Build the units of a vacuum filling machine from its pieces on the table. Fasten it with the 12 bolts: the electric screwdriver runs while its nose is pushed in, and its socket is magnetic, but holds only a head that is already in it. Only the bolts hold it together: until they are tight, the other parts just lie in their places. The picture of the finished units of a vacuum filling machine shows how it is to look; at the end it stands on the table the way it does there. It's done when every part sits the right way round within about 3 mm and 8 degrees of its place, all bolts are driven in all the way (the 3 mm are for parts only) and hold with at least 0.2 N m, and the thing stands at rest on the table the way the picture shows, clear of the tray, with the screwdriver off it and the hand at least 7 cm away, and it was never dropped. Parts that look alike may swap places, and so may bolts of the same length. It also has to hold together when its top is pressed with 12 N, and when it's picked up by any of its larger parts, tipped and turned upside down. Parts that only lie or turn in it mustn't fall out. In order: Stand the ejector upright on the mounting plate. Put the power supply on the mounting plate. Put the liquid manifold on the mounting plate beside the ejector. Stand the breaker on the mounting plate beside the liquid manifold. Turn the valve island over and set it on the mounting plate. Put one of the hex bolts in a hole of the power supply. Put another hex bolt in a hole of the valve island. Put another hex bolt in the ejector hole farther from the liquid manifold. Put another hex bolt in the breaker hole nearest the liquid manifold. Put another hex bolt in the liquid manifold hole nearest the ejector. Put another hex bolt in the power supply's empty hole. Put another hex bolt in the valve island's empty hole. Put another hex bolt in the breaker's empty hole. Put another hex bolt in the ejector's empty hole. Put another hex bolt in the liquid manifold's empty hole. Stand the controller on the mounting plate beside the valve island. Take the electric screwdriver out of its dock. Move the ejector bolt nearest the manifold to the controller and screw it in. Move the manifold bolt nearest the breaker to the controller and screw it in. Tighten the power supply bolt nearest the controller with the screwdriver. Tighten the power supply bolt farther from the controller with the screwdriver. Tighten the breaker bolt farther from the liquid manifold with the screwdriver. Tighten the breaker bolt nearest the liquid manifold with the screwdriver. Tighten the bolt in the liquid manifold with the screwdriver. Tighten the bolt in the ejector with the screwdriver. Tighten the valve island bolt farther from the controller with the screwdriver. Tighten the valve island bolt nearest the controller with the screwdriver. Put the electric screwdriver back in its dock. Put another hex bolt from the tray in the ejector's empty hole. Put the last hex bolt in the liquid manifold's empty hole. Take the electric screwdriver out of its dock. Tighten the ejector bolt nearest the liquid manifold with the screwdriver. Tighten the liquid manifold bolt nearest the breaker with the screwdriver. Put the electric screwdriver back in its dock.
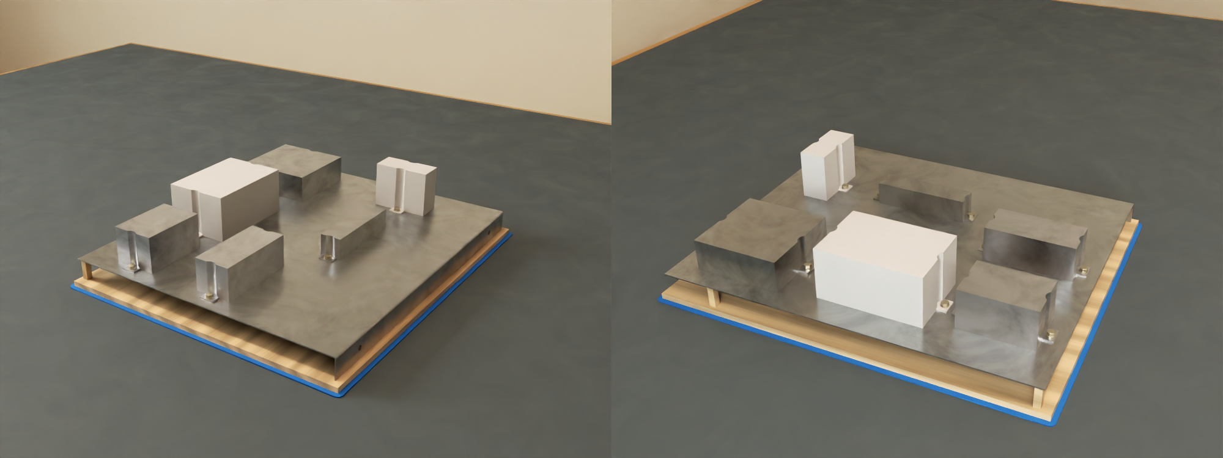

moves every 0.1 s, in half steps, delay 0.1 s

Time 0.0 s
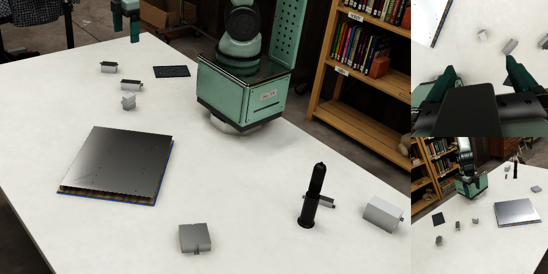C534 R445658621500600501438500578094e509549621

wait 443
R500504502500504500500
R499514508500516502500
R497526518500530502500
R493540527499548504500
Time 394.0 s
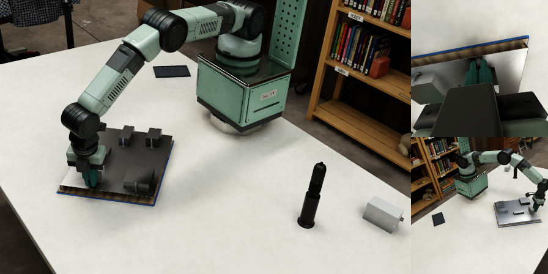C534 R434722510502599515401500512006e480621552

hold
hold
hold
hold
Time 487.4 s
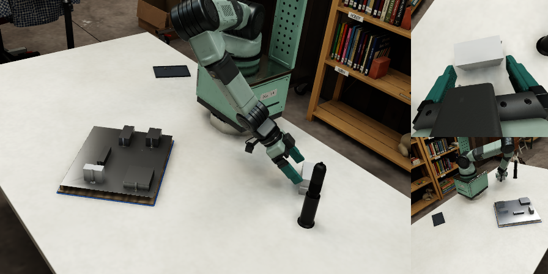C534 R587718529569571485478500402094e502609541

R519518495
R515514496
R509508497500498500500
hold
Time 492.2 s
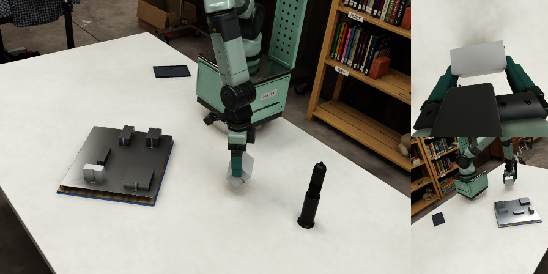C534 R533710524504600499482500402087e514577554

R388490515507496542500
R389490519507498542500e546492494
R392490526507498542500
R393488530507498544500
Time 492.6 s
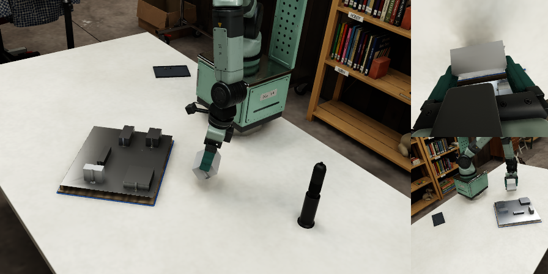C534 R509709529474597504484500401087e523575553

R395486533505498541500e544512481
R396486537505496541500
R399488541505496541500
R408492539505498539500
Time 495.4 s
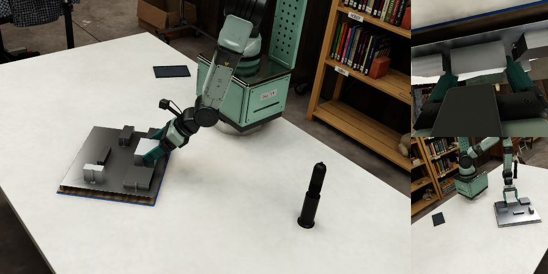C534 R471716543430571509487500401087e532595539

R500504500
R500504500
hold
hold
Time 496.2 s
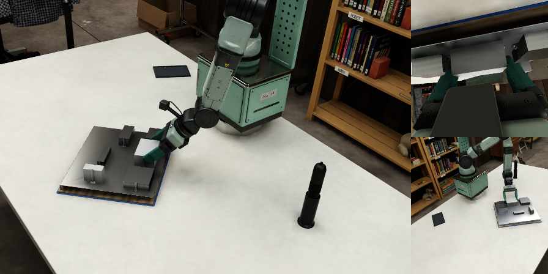C534 R471716543430571509487501401087e532595538

hold
hold
R502504502
hold
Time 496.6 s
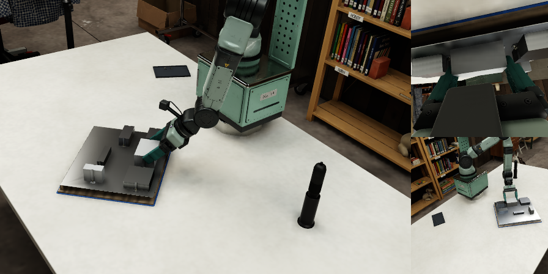C534 R472716543430570509487501401087e532595538

hold
hold
hold
hold
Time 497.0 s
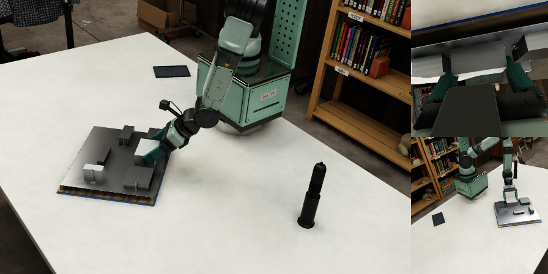C534 R472716543430570509488500401087e532595538

R502506502
hold
hold
hold
hold
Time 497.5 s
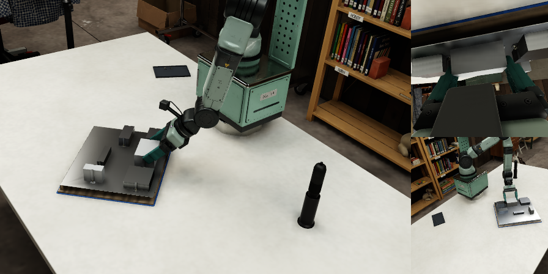C534 R472716543430570509488501401087e532595538

hold
hold
hold
hold
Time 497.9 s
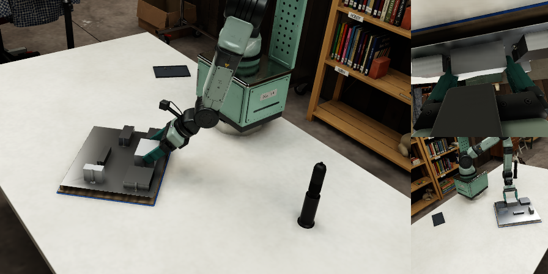C534 R472716543430570509488501401087e532595538

hold
hold
R502504502
R500504502498500500514
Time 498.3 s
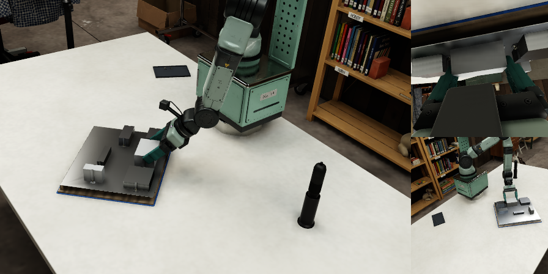C534 R472716543430570509488501401087e532595538

hold
hold
R500502500
hold
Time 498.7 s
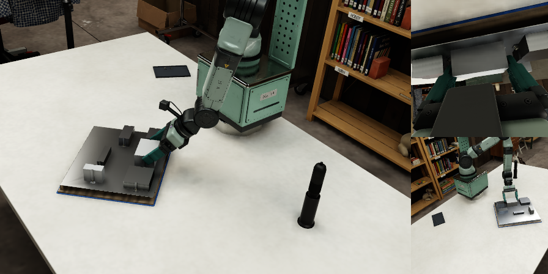C534 R471716543430571509488500401094e532596538

hold
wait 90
R502492500
R504478501
R506460499
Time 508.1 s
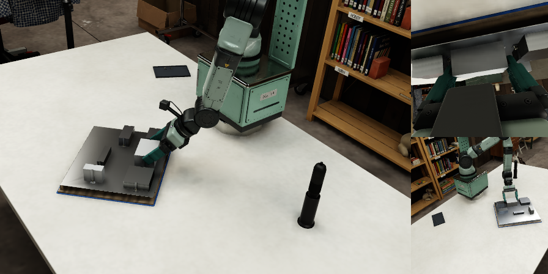C534 R472715543430571509488500401094e532593539

R509442497500502498500
R519434493501510496500
R537438486497522493500
R557444477494536489500
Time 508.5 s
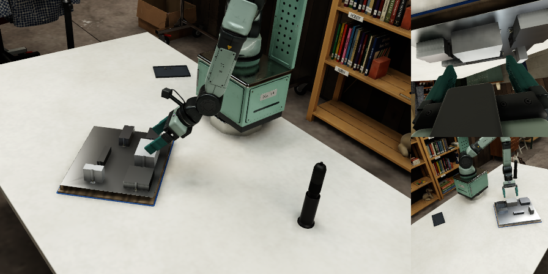C534 R475703542432572512483500402094e535580547

R574454472493548484500
R587458466493554481500
R591462465493554481500
R592466463491550482500
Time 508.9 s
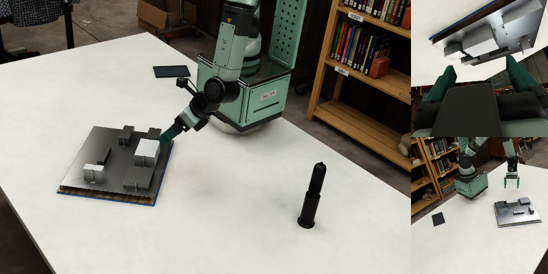C534 R492692536448580529449498414094e530572555

R594470463491548484500
R596472460488548488500
R592476461488546490500
R594478459488544490500
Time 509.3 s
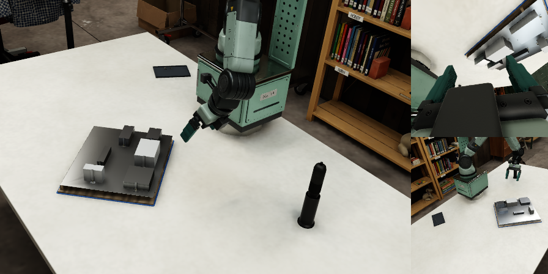C534 R512685527468588537422498437094e532570557

R597478458488544490500
R597476456487546492500
R593478457485546493500
R593480455483548495500
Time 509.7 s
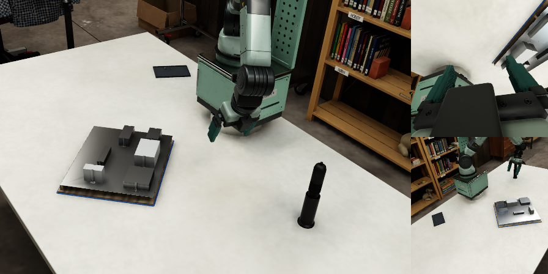C534 R533680518487593535406499467094e536569557

R593482453482550497500
R595482454482550497500
R591482453482550499500
R590484451482550501500
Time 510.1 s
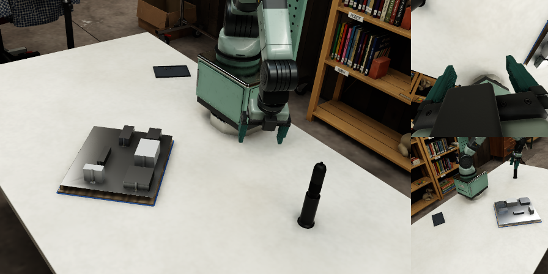C534 R553676508500597524400499504094e543569557

R590486451481550503500
R592486451481552505500
R592488451483552507500
R583494454485548505500
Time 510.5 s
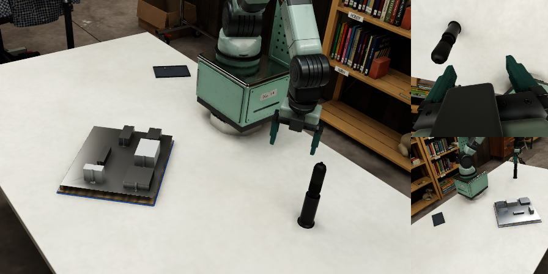C534 R573673497503599510409499542094e555571557

R572504462485540505500
R547514474489528504500
R523524486494514501500
R507526495
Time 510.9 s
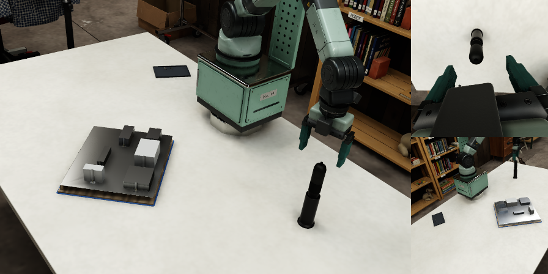C534 R586674489501600500423500564094e564575556

hold
R500502502500500500500
hold
hold
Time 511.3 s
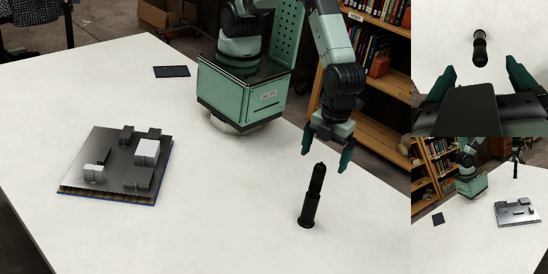C534 R586677489501600500424501565094e564576555

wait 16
R500502500500500500486
R498512500
R498526500500500502461
R498544500
R498558500500498502475
